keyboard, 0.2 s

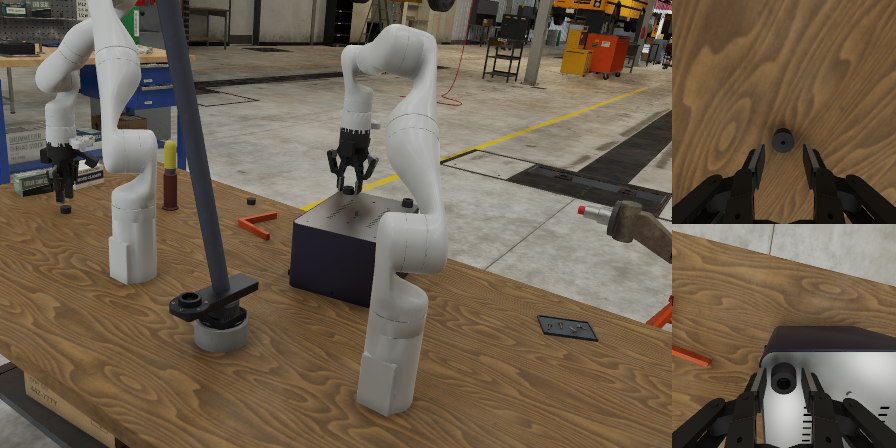R 78 443 1498, 0 100 0, 92 0 -38, 39. L -694 569 1582, 0 100 0, -7 0 -100, 42. Camera 627, 3 35 94, 100 -10 0

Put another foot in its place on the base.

R> z3
